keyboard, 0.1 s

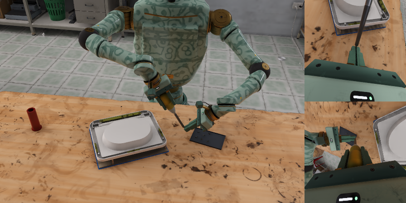R 71 734 954, 50 87 -6, -86 48 -16, 33. L 158 862 946, -71 70 8, 12 1 99, 2. Base. Camera 937, 0 60 80, 100 0 0

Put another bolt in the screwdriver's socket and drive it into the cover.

R> f1 x33 L> x2
